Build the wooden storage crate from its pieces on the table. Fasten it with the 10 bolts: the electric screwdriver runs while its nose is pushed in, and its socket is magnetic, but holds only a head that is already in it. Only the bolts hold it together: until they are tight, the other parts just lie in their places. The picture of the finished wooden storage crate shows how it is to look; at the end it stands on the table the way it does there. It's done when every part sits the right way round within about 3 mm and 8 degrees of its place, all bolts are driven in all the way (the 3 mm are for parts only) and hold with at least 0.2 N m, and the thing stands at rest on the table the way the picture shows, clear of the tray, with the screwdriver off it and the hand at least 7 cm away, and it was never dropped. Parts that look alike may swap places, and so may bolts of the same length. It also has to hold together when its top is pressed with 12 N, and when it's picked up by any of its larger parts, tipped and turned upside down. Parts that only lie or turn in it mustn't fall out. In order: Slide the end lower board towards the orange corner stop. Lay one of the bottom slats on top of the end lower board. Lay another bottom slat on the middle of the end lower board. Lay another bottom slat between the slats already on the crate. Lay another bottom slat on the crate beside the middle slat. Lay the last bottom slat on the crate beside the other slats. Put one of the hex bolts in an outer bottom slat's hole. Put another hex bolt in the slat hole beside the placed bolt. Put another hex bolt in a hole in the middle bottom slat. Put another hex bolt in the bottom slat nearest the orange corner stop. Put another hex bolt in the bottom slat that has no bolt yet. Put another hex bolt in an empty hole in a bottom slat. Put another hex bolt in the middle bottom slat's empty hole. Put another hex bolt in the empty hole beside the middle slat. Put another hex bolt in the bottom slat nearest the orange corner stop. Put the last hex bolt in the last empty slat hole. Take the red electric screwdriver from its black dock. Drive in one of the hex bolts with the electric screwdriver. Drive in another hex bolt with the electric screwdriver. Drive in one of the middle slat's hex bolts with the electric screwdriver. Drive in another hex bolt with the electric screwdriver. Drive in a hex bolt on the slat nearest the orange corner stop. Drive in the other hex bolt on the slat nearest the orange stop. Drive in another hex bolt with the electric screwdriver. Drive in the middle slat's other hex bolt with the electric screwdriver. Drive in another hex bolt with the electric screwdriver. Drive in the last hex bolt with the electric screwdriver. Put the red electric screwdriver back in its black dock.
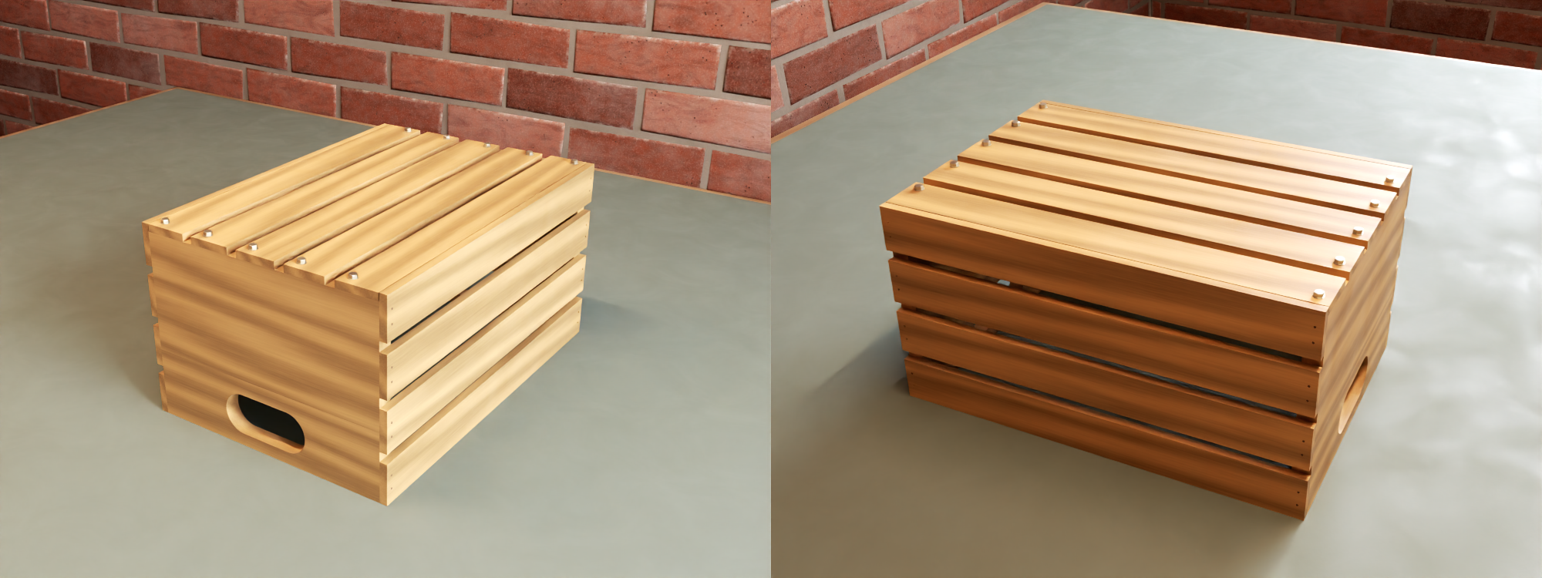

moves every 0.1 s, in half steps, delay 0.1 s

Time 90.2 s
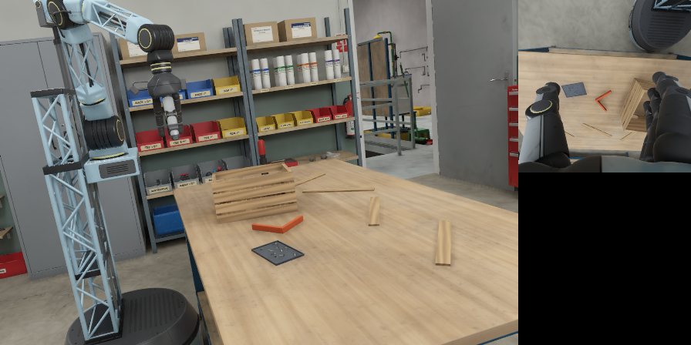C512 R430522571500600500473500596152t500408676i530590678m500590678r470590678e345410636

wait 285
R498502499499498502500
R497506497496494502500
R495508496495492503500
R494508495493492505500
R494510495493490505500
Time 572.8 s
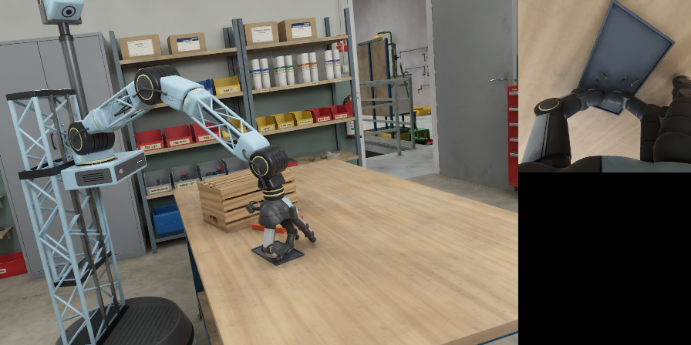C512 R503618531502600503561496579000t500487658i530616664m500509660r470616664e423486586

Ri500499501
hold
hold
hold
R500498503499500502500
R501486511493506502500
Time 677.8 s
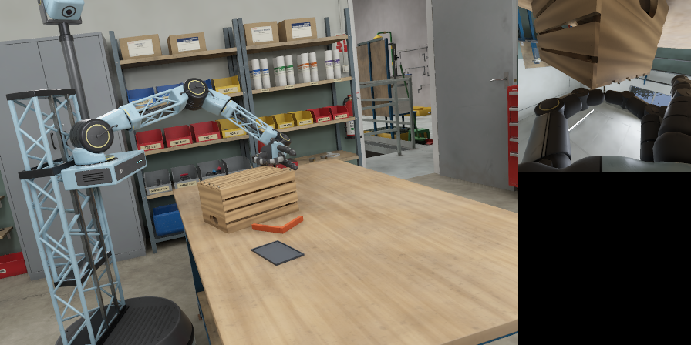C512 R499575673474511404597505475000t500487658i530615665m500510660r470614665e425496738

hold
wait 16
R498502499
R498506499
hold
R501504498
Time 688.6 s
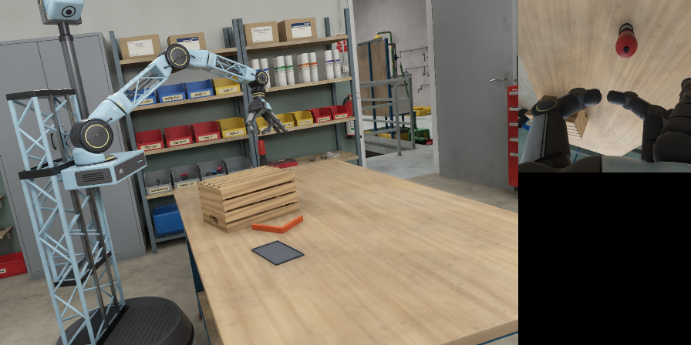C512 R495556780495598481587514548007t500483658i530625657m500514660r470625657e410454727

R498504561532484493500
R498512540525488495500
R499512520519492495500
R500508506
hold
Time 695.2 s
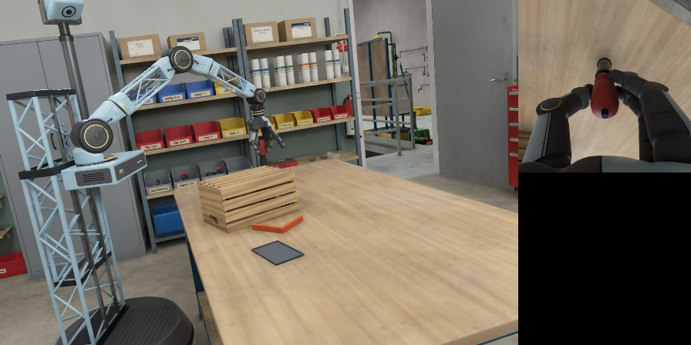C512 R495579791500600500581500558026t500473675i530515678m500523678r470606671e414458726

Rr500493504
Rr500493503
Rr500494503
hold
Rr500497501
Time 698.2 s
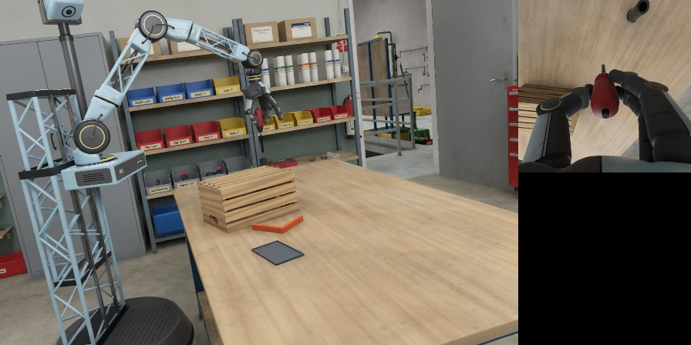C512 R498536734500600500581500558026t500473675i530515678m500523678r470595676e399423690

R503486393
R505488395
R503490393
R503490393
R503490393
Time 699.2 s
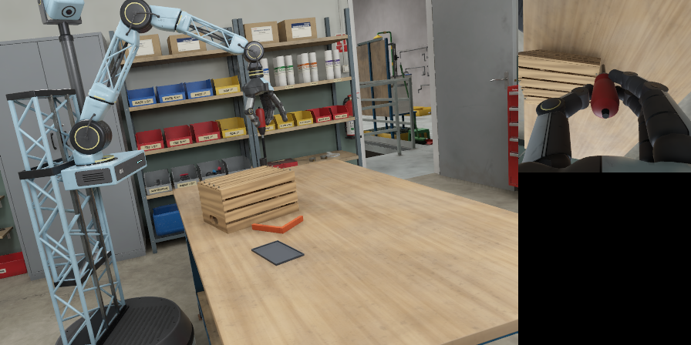C512 R500533679500600500581500558026t500473675i530515678m500523678r470595676e395417668

R501512449
R502512470
R500506487
hold
hold
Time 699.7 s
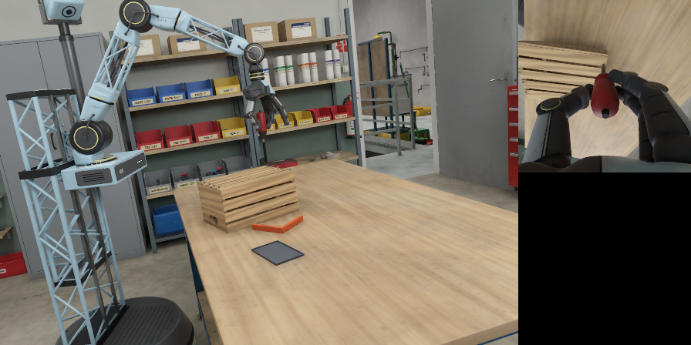C512 R500536671500600500581500558026t500473675i530515678m500523678r470595676e396417665

hold
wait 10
R500498500
R502502501
R503506503
R500510503
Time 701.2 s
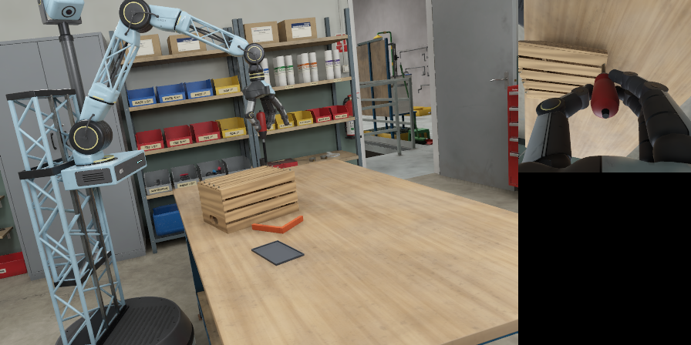C512 R501536672500600500581500558026t500473675i530515678m500523678r470595676e396417666

R499510502
R500508500
R500506500
R500508500
R498510499
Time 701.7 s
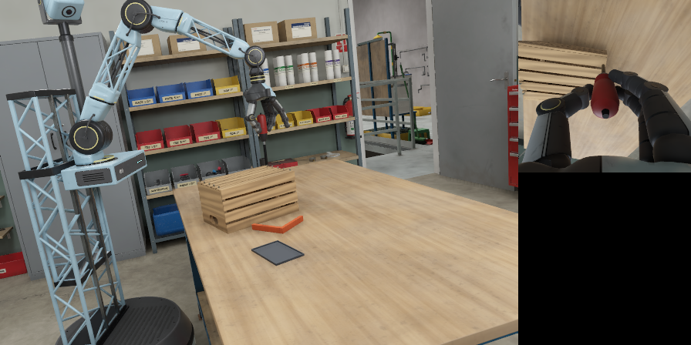C512 R501539672500600500581500558026t500473675i530515678m500523678r470595676e397418666

hold
R500508500
R500506500i500480491
R500506500
R498508499
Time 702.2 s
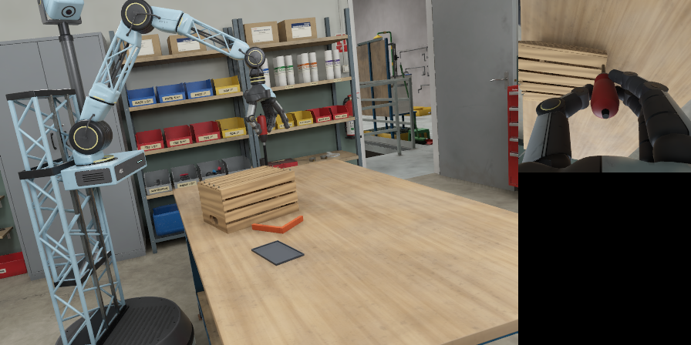C512 R501539672500600500581500558026t500473675i530515678m500522678r470595676e397418666

R498508499
R500508500
hold
R500508500
hold
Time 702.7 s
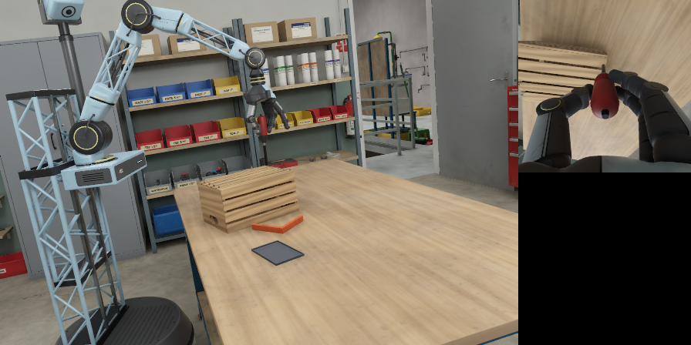C512 R501540672500600500581500558026t500473675i530515678m500522678r470595676e398418666

hold
R498508499
R498510499
hold
R500508500
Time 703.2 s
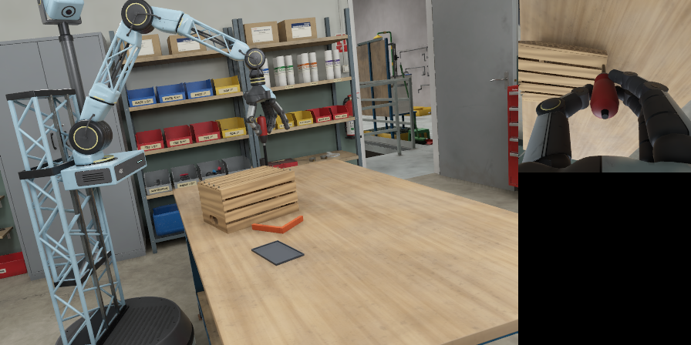C512 R501540672500600500581500558026t500473675i530515678m500522678r470595676e398418666

hold
R500508500
hold
hold
R500510500
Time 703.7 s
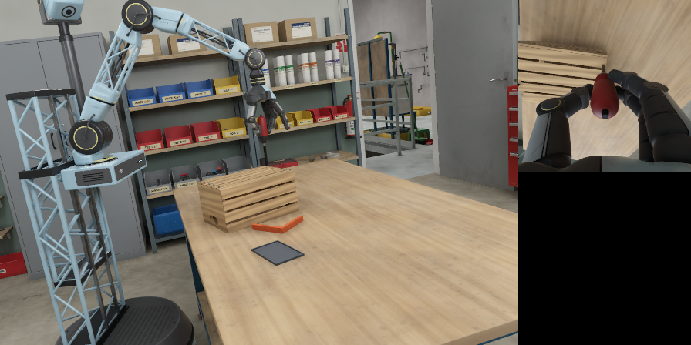C512 R501540672500600500581500558026t500473675i530515678m500522678r470595676e398418666

hold
Rt500520493
hold
hold
hold
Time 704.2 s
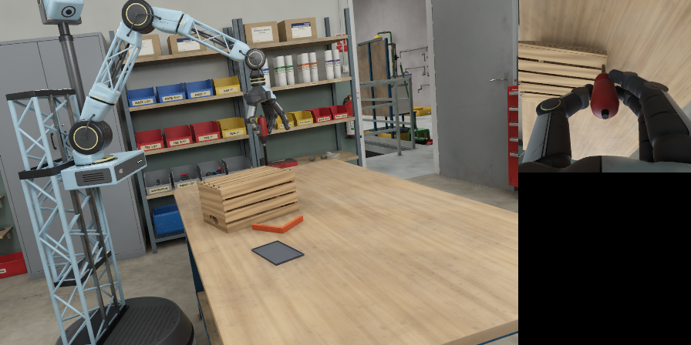C512 R501541672500600500581500558026t500473675i530515678m500522678r470595676e398418666

hold
hold
R498510499
hold
R500508500
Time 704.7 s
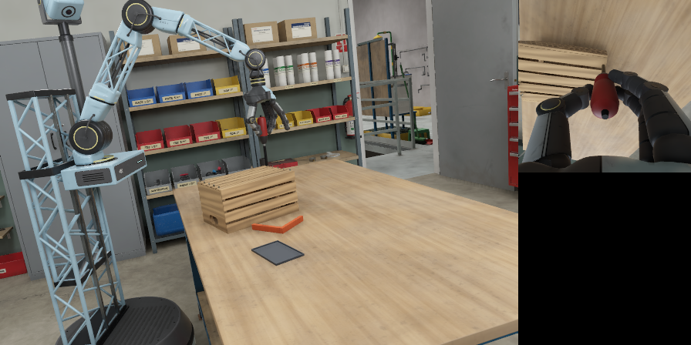C512 R501541672500600500581500558026t500473675i530515677m500522678r470595676e398418666

hold
hold
hold
hold
R500510500i500480491
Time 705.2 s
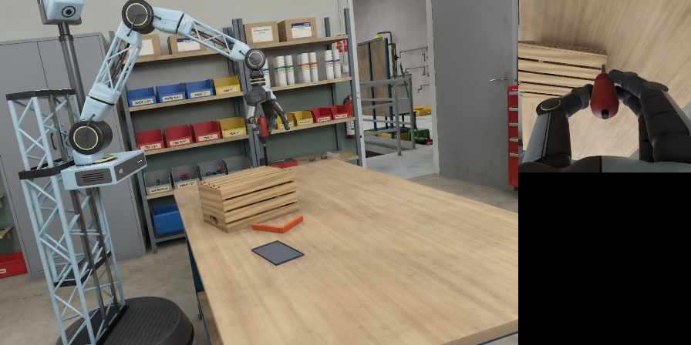C512 R501541672500600500581500558026t500473675i530515677m500522678r470595676e398419666

hold
hold
hold
hold
hold
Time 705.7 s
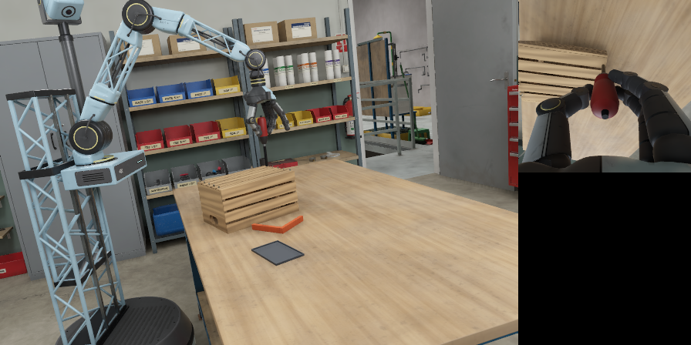C512 R501541672500600500581500558026t500473675i530515677m500522678r470595676e398419666

hold
hold
R498510499
hold
R500508500
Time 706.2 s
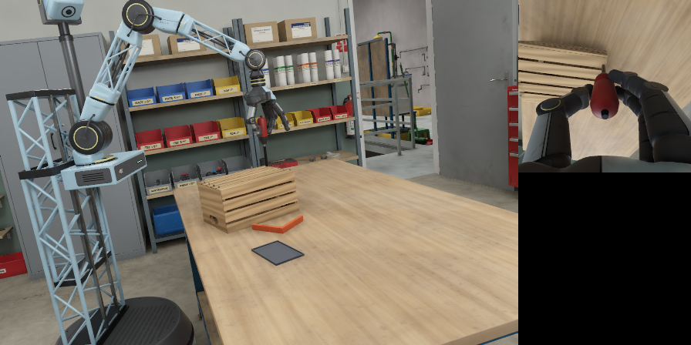C512 R501541672500600500581500558026t500473675i530514677m500522677r470595676e398419666

hold
hold
hold
hold
R500510500
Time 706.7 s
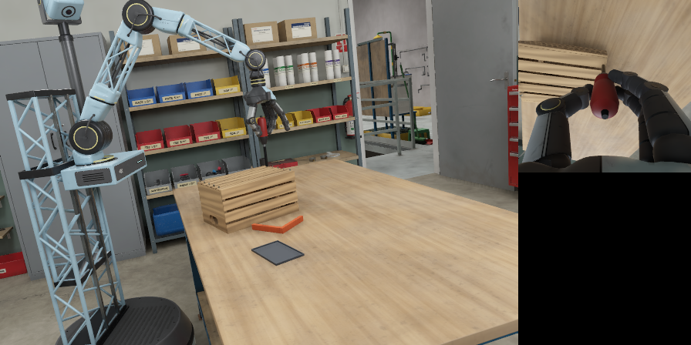C512 R501542672500600500581500559026t500473675i530514677m500522677r470595676e398419666

hold
hold
hold
hold
Re507502464
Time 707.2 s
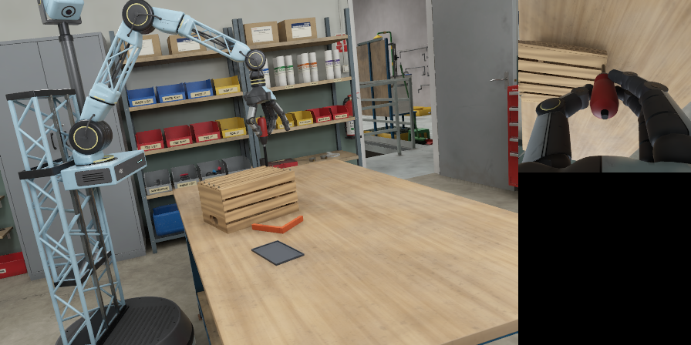C512 R501542672500600500581500558026t500473675i530514677m500522677r470595676e398419666

R500506500
R500500497
R497492503
R497488503
R500488500
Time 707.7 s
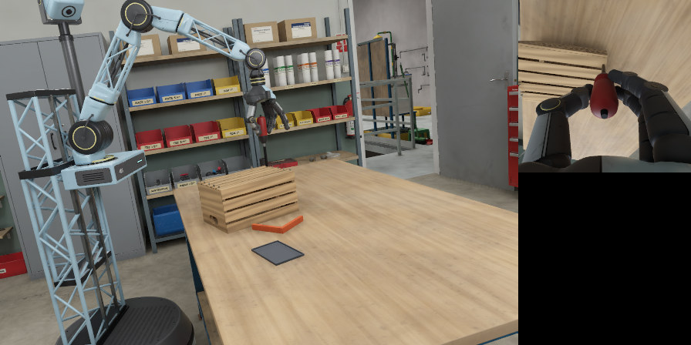C512 R500540672500600500581500558026t500472675i530514677m500522677r470595676e398418661

Rt500521492
hold
hold
hold
hold
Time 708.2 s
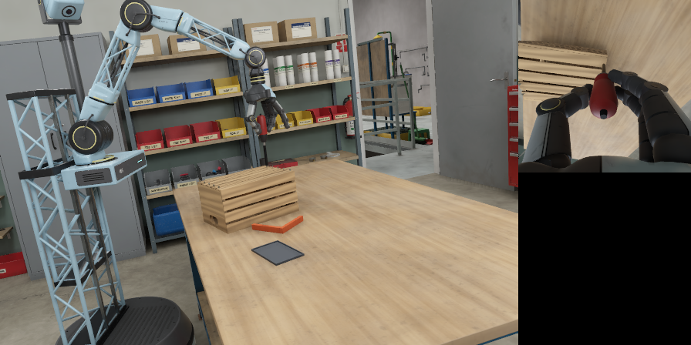C512 R501539672500600500581500558026t500472676i530514677m500522677r470595676e398418661

hold
hold
hold
Rt500522492
hold
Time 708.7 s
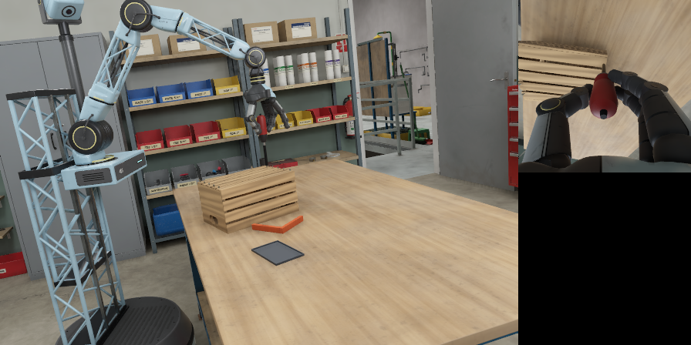C512 R501539672500600500581500558026t500472676i530514677m500522677r470595676e398418661

hold
hold
hold
hold
hold
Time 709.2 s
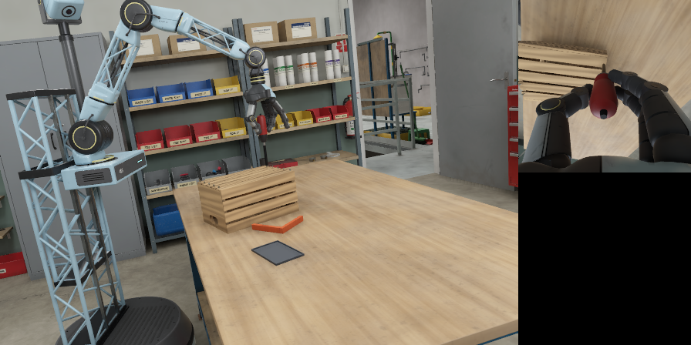C512 R501539672500600500581500558026t500472676i530514677m500522677r470595676e398418661

hold
hold
hold
hold
hold
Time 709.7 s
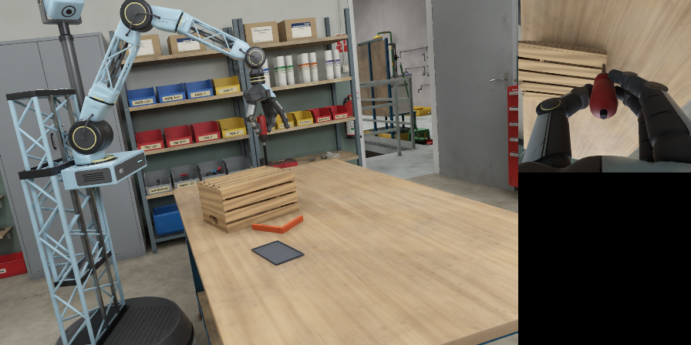C512 R501539672500600500581500558026t500472676i530514677m500522677r470595676e398418661

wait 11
Ri500481491
hold
hold
hold
hold
hold
hold
hold
hold
hold
R500494497
R503484490
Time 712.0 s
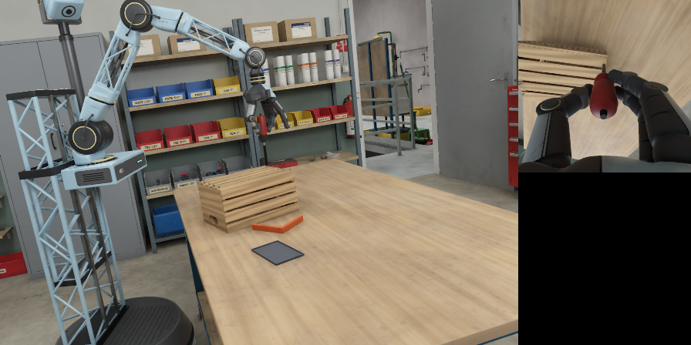C512 R501539672500600500581500558026t500472676i530514677m500522677r470595676e398418661

R510476479503500500500
R518482463
R523496451504500498500
R519506461
R511508475
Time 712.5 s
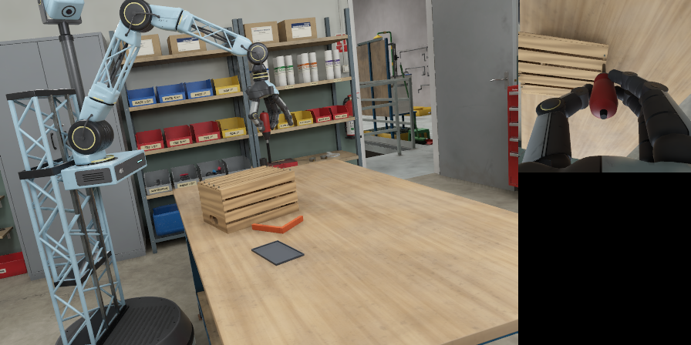C512 R505537663501600502581498558026t500472676i530514677m500522677r470595676e399419657

hold
R500500497
hold
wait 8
R500498500
R501502498
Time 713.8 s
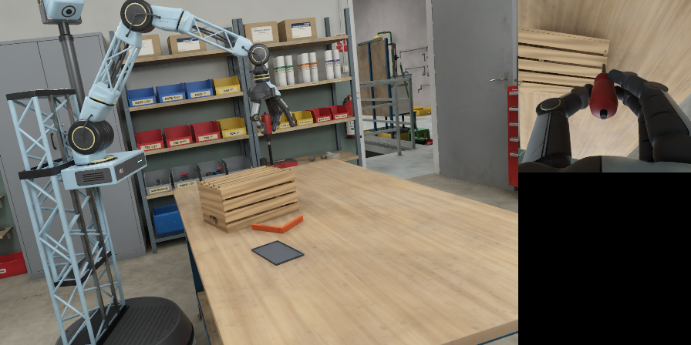C512 R506538662501600502581498558026t500472676i530514677m500522677r470595676e400419656

R500506497
R500510497
R498510499
R500510500
hold
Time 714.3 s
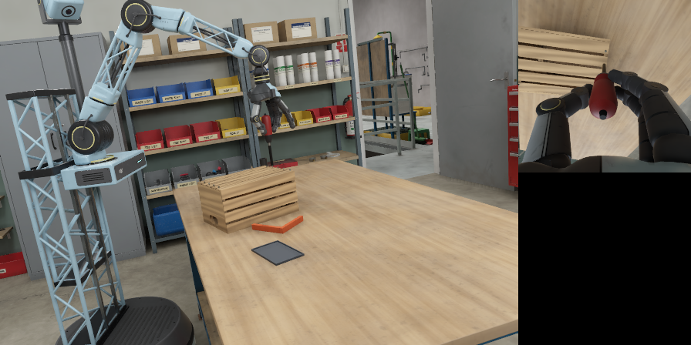C512 R506539661501600502581498558026t500472676i530514677m500522677r470595676e401420656

R499508502
hold
R500508500
hold
R500508500
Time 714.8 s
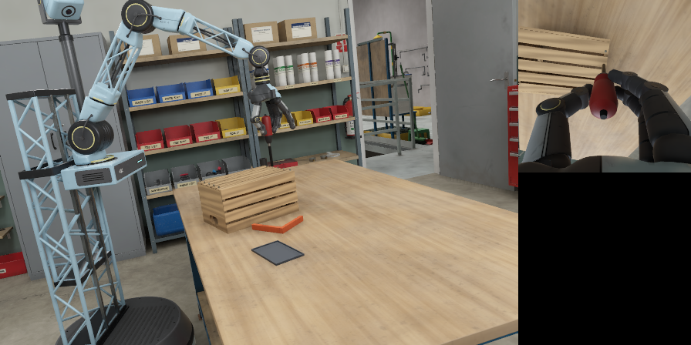C512 R506540661501600502581498558026t500472675i530514677m500522677r470595676e401420656

hold
R499508502i500482492
hold
R500508500
R500508500
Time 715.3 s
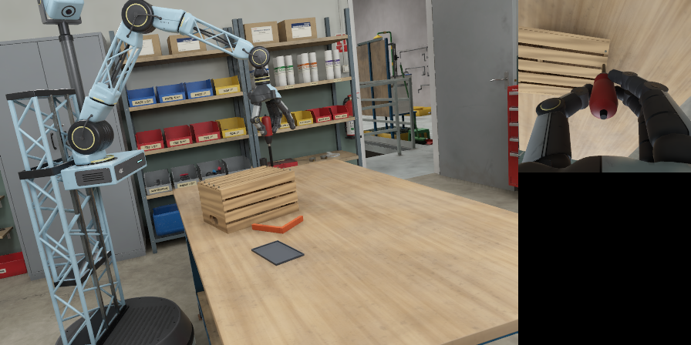C512 R506540661501600502581498558026t500472675i530514677m500522677r470595676e401420656

R500510500
hold
hold
hold
hold
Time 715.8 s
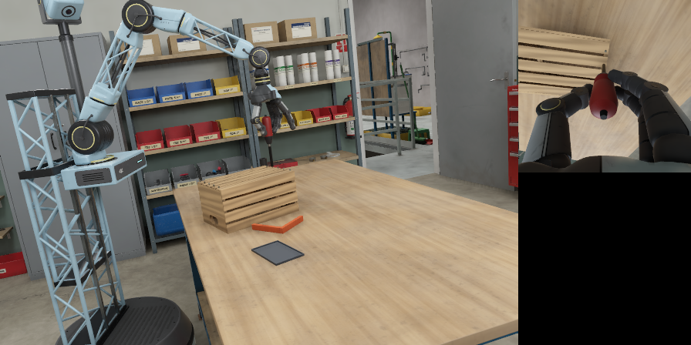C512 R506540661501600502581498558026t500472675i530514677m500522677r470595676e401420656

hold
R499510502
hold
hold
hold
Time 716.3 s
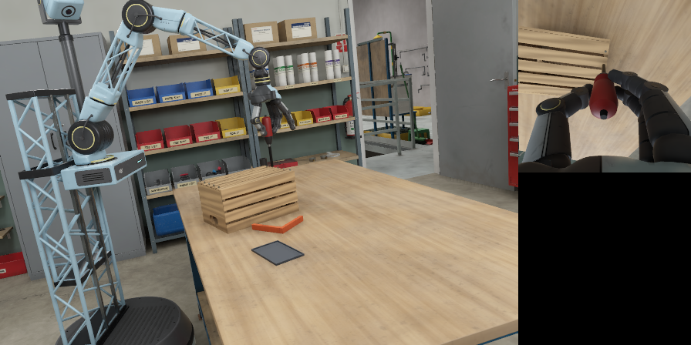C512 R506541661501600502581498558026t500472675i530514677m500522677r470595676e401420656

hold
hold
R500510500
hold
hold
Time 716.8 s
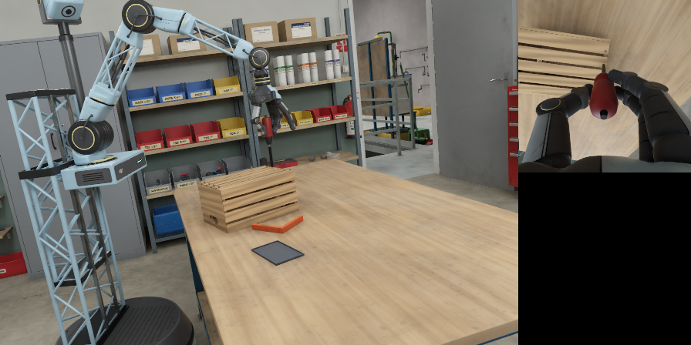C512 R506541661501600502581498558026t500473675i530514677m500522677r470595676e401421656

hold
hold
hold
R498510499
hold
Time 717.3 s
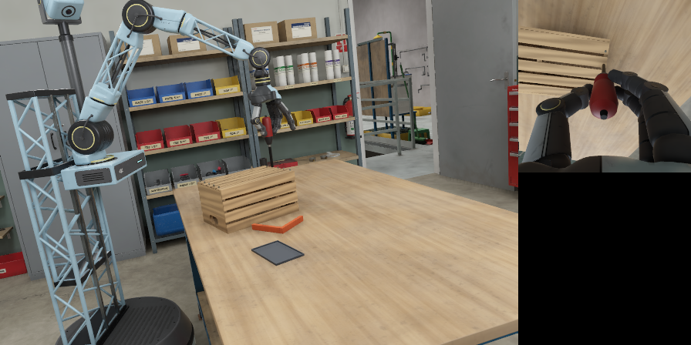C512 R506541661501600502581498558026t500472675i530514677m500522677r470595676e401421656

hold
R499508502
hold
hold
R500510500
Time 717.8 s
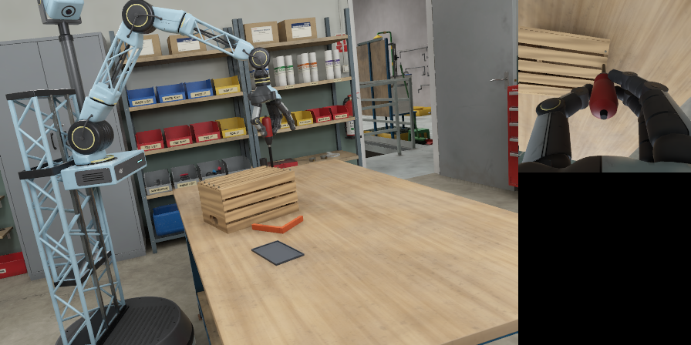C512 R506541661501600502581498558026t500472675i530514677m500522677r470595676e401420656

hold
hold
hold
hold
hold
